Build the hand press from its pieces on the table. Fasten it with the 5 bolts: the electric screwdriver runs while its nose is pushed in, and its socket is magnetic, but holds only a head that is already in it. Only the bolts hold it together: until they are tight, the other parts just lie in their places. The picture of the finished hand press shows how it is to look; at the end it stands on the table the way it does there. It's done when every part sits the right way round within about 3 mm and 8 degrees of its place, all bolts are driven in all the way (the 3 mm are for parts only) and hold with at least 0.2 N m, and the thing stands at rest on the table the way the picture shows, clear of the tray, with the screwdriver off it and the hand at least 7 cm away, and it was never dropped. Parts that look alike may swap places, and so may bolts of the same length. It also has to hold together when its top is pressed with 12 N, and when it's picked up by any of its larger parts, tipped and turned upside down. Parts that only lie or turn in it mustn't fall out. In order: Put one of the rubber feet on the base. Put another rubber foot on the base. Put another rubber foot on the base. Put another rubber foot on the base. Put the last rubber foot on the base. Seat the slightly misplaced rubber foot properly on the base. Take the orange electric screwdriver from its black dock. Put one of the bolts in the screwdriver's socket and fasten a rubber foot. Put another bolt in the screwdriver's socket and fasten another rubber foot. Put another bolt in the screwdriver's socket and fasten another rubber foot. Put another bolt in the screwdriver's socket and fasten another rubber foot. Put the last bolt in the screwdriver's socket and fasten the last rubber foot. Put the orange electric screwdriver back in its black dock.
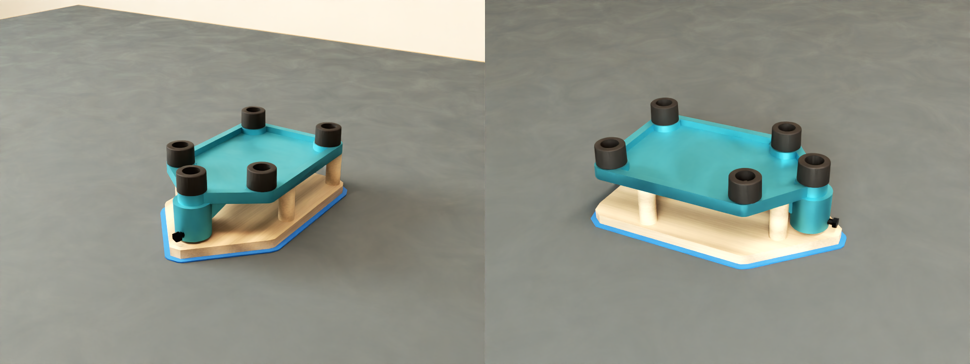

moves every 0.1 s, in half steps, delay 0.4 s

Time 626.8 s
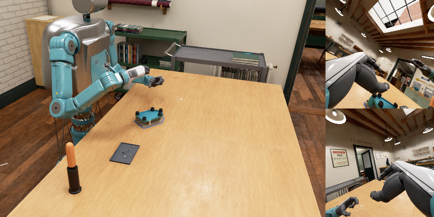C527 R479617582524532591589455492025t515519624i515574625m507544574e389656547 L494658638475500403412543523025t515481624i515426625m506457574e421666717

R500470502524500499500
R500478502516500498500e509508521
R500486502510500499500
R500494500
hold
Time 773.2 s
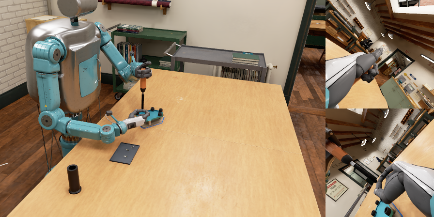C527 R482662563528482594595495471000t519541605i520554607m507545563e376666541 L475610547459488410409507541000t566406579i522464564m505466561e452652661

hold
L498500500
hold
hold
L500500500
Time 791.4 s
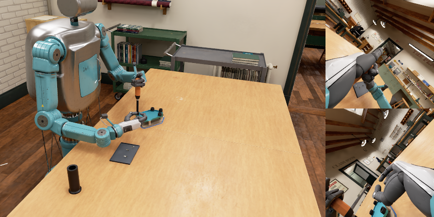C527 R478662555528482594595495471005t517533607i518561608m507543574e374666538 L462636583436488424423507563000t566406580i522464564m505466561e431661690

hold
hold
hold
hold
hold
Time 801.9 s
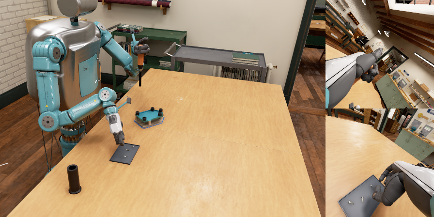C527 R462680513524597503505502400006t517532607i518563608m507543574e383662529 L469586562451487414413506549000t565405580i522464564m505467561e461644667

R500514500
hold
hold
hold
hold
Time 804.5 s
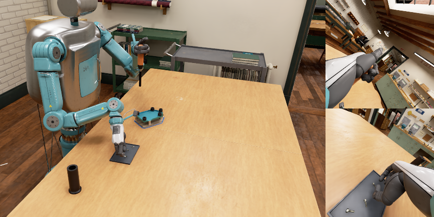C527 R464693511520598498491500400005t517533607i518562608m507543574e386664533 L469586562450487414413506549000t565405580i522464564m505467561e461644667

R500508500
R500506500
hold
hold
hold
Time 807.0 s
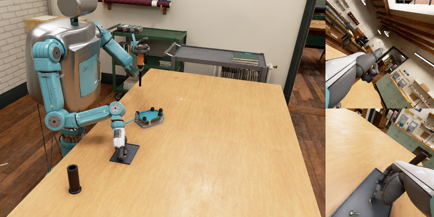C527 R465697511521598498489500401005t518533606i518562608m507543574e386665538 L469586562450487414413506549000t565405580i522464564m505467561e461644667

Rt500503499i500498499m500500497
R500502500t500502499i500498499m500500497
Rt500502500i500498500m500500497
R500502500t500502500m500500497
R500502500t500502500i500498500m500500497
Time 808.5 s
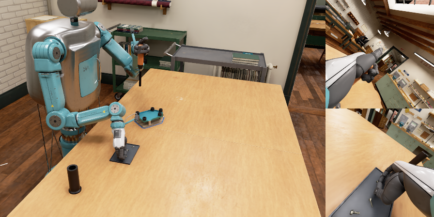C527 R465697511521598497489500401000t518540604i519554606m507545566e385665539 L469586562450487414413506549000t565405580i522464564m505467561e461644667

hold
Rt500504498
hold
hold
Re515512607
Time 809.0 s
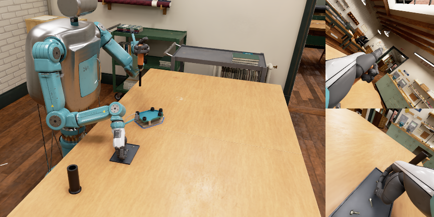C527 R465697511521598497489500401000t518540605i520553606m507545563e385665539 L469586562450487414413506549000t565405580i522464564m505467561e461644667

hold
hold
R498506498498500502500
hold
hold
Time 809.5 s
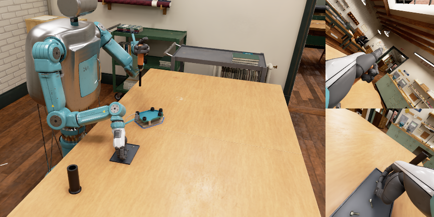C527 R465697511521598498489501401000t518540605i520553607m507545563e387667552 L469586561450487414413506549000t565405580i522464564m505467561e461644667

hold
hold
hold
hold
hold
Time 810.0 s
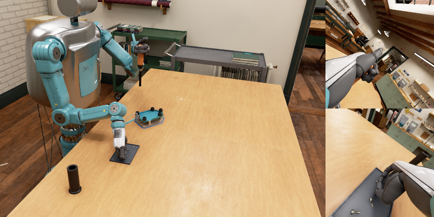C527 R465697511520598497489500401000t518540605i520553607m507545563e387667552 L469586562450487414413506549000t565405580i522464564m505467561e461644667

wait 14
R498504498
R498502498
R498500498e496500486
R498494498t501504498
R500490500e497498478
R500484502
R498480500i500497498e501498476
R501462504e506496471
R503446506
R504448512503496495500
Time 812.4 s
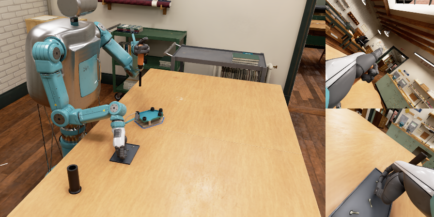C527 R465696511520598497489500401000t518540605i520553607m507545563e387666548 L469586562450487414413506549000t565405580i522464564m505467561e461644667

R502466518509490489500
R502482516514486482500e474502485
R502492514517482477500e457500467
R502494516517478475500e450498462
R503492522519478475500
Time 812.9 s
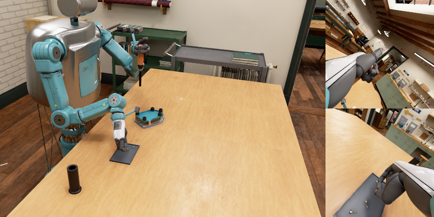C527 R465685513523597499491501400000t518540605i519553607m507545563e388666545 L469586562450487414413506549000t565405580i522464564m505467561e461644667

R503490524519478475500
R504488526519478475500
R504490526519480475500
R505490525519480475500
R505490525519478475500
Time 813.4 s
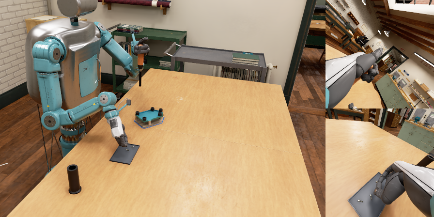C527 R467682519540590519510516402000t518540605i519553607m507545563e377666539 L469586562450487414413506549000t565405580i522464564m505467561e461644667

R505492525519478475500e460494489
R505492525519480475500
R505492525519480475500
R508492527519478473500
R507492525519478473500
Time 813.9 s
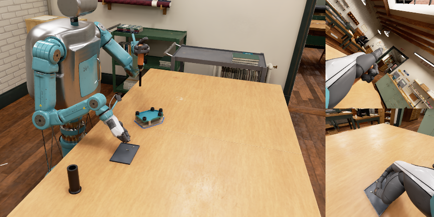C527 R468679526552574542534527410000t518540605i519553607m507545563e367665539 L469586562450487414413506549000t565405580i522464564m505467561e461644667

R505492525519478475500i501496498
R507492525519480475500
R508492527519480475500
R508492527519478475500
R508492527519478475500
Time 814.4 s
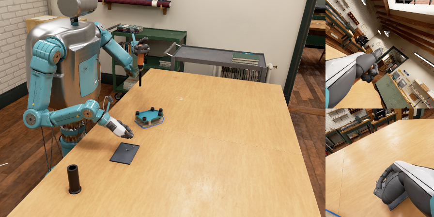C527 R471676534557552564557531424000t519540605i519553607m507545563e359663535 L469586562450487414413506549000t565405580i522464564m505467561e461644667

R509492525519480475500
R509492525519480475500
R512492527519478475500
R512492527519478475500
R510492529519480475500
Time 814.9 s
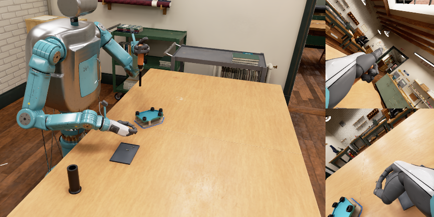C527 R472673541552531580575528440000t519540605i520553607m507545563e357661530 L469586562450487414413506549000t565405580i522464564m505467561e461644667

R510492529519480475500
R510490527519478475500
R509494521519478475500
R508498515519480475500
R508494517515484480500
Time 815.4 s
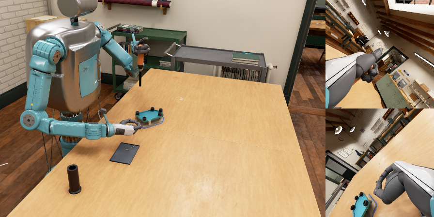C527 R475670549539503592591517461000t519540605i520553607m507545563e365663531 L469586562450487414413506549000t565405580i522464564m505467561e461644667

R511488525508488487500
R514484530503494494500
R516480532e508500501
R518480530
R517482524
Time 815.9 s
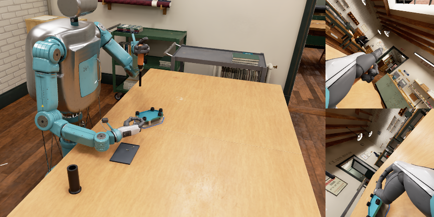C527 R477668555521482596598502479000t519540605i520553607m507545563e377665537 L469586562451487414413506549000t565405580i522464564m505467561e461644667

R512486516
R508490511
R503496506
hold
hold
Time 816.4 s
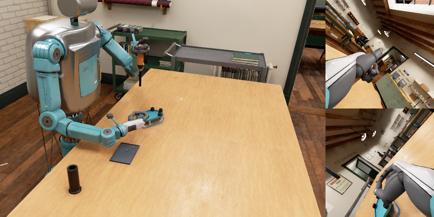C527 R481663562519482596598500481000t519540605i520553607m507545563e379666538 L469586562450487414413506549000t565405580i522464564m505467561e461644667

R500500500
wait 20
Rt500505498
hold
hold
hold
hold
hold
hold
hold
hold
hold
hold
hold
hold
hold
hold
hold
L500500498
R500500500500502498500 L503508490500498500500
R500500500498506498500 L505518481500494498500
R500500500498510498500 L510528470500490498500
R500500500495512497500 L513532464500486500500
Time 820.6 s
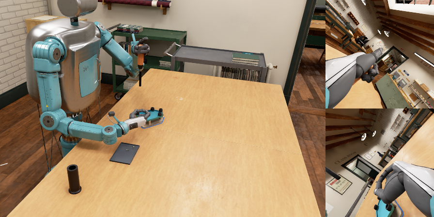C527 R482662563519482596598500480000t519541605i519553607m507545563e379666538 L469586562450487414413506549000t565405580i522464564m505467561e461644667

R500500500495512497500e482500504 L514540456500484500500
R498498500495514497500 L514542454500484500500
R498500500495512497500e482500498 L513540460500486498500
R500500500495510497500 L508534473500490498500
R500500500498508498500 L506532483500494500500
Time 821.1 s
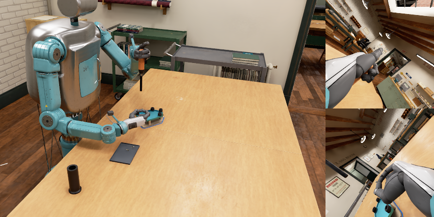C527 R482662563526484595596498473000t519541605i519553607m507545563e376666540 L472592555457487411410507542000t565405580i522464564m505467561e454649660

L503530492
R500500500500502498500 L500526498
L500522500
R500500500 L500516500
L500510500
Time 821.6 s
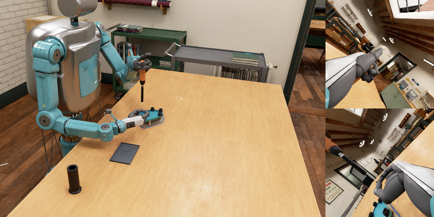C527 R482662563534486593593494465000t519541605i519553607m507545563e373666541 L475602547465486407406507534000t565405580i522464564m505467560e447653655

hold
hold
hold
hold
hold
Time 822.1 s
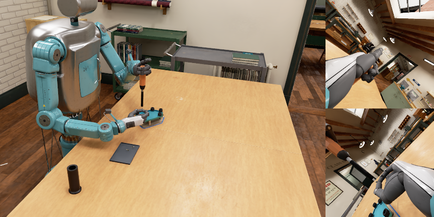C527 R482662563535486593593494464000t519541605i519553607m507545563e373666542 L475607546466486407406507534000t565405580i522464564m505467560e446654657

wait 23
L500500500
L500502502
L500506502
L502506502
L502506500
L502504502
L500504502
L500504502
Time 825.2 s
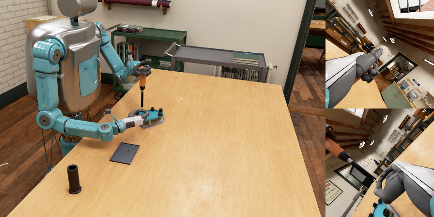C527 R482662563535486593593494464000t519541605i519553607m507545563e373666542 L475607547466486407406507534000t565405580i522464564m505467560e446654657

hold
hold
L500498500
hold
hold
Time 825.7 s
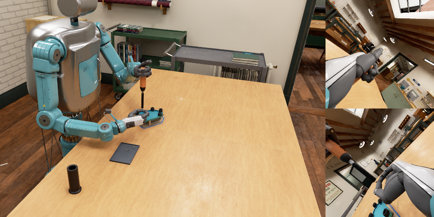C527 R482662563535486593593494464000t519541605i519553607m507545563e373666542 L475609547466486407406507534000t565405580i522464564m505467560e446655658

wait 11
L500500500
hold
L500502500
hold
L500502500
hold
hold
hold
hold
hold
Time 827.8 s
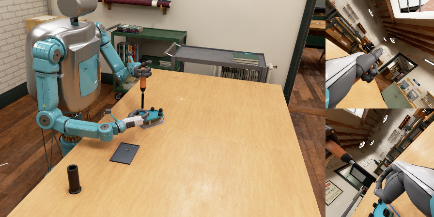C527 R482662563535486593593494464000t519541605i519553607m507545563e373666542 L475609547466486407406507534000t565405580i522464564m505467560e446655658

Le489506493
hold
Rt501504498
hold
hold
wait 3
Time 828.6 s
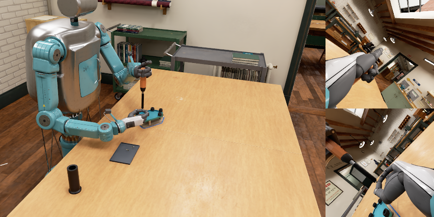C527 R482662563535486593593494464000t519541605i519553607m507545563e373667542 L475609547466486407406507534000t565405580i522464564m505467560e445655657

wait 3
L500500500
hold
hold
L498500498
L498502498
hold
L500502500
hold
hold
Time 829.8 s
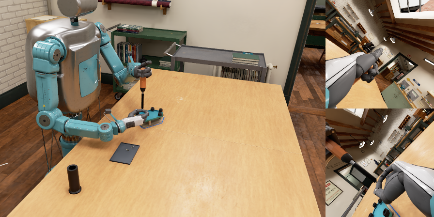C527 R482662563535486593593494464000t519541605i519553607m507545563e373667542 L475609547466486407406507534000t565405580i522464564m505467560e444655657

L500502500
hold
L500502498
R500498500
hold
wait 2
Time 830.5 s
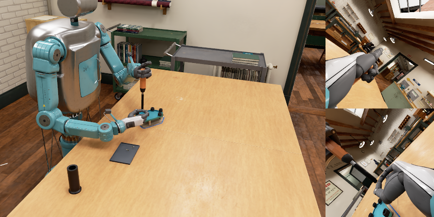C527 R482662563535486593593494464000t519541605i519553607m507545563e373667542 L475610547466486407406507534000t565405580i522464564m505467560e444656657

hold
Le476510485
hold
L498498500
L500496500e509496505
L500492500
Rt500505497 L500488500e512494502
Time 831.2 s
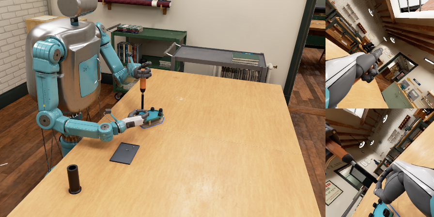C527 R482662563535486593593494464000t519540606i519553607m507545563e373667542 L475610547466486407406507534000t565405580i522464564m505467560e443656656

L498480500
L498478500
L500478500e509492495
Rt499504498i500497499 L500486500
R500500500 L500490500e515492504
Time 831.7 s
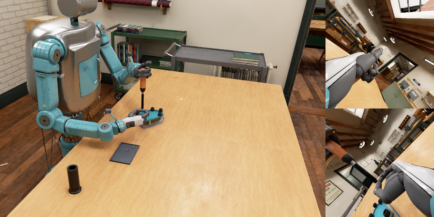C527 R482662563535485593593494464000t519540606i519553607m507545563e373667542 L475609547466486407406507534000t565405580i522464564m505467560e443656656

Rt500504498 L500500500e500500500
hold
Ri501496499
hold
Rt500505498
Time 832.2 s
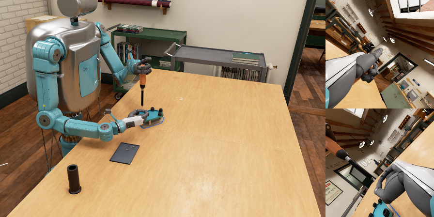C527 R482662563535486593593494464000t518542605i519552606m507545563e373666542 L475605547466486407406507534000t565405580i522464564m505467560e445654655

Ri500496498
hold
Rt500506497
hold
hold
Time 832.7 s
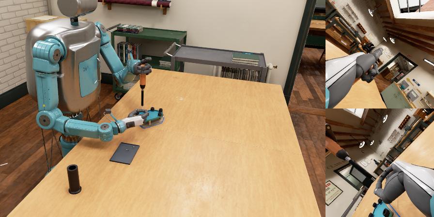C527 R482662563535486593593494464000t518541606i520551607m507545563e373666542 L475605547466486407406507534000t565405580i522464564m505467560e444655655

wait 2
L500498500
L500492500
R500500498500502500500t500505497 L500486502e510494503
R495500495500506500500t500501498i500500499m500499503 L503484506
R493500491500512500500t499494500i499506500m500497505e478500499 L508490515
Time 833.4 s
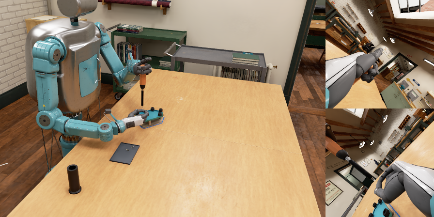C527 R482662563535486593593494464000t518542606i519551607m507545563e373666542 L475605547466486407406507534000t565405580i522464564m505467560e444655655

R490500487500518500500t500491500i499509501m499499509e467498496 L517504536500502500500
R488498484500524500500t500492501i499508501e462496501 L526520555502504500500
R486500484500526500500m500501505 L531524562
R483500482500528500500m500500502e464500529 L531526562500506498500
R485500482500526500500m500500502 L528526561500512498500
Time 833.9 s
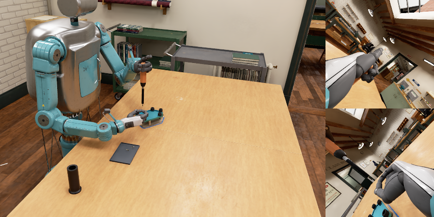C527 R481662561540486590591494459000t518539606i519555607m507543567e369666542 L476603549465486407406507534000t565405580i522464564m505467560e447654658

R490500487500520500500 L526524557500516498500
R495500493500512500500 L522516545502516498500
R497500496502506500500 L518512530502514500500e587356573
R497500496502504500500 L522512527502512500500e575346548
R497502496500504500500 L522512531502512500500
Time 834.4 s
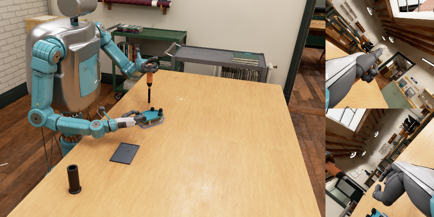C527 R478662556560486579579494439004t518533607i518561608m506543574e361666548 L483610565459486410409508540000t565405580i522464564m505467560e459644683

R498500498 L524514539502518498500
L524520545502526498500
L522524543502526498500
L514526530502518498500
L506528515502510498500
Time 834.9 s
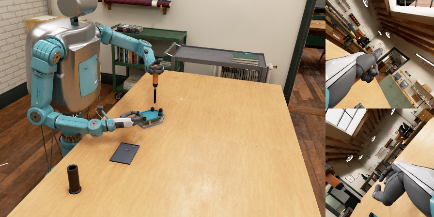C527 R478662555564486575575494435004t518533607i518561608m506543574e360666550 L488613574449486415414508551000t565405580i522464563m505467560e475611695

L501530506
L498528502
L500526500
L500518500
L500514498
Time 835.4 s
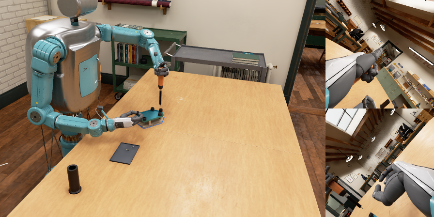C527 R478662555564486575575494435004t518533607i518561608m506543574e360666550 L492620583436487424423509563000t565405580i522464563m505467560e477604693

hold
hold
hold
hold
hold
